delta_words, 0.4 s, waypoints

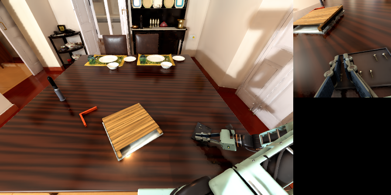R 333 663 384, -77 50 40, 46 0 89, 10. Base. Camera 688, 0 66 76, 100 0 0

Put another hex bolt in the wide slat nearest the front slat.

R down 3 tipaway 0 close 5 B500500500
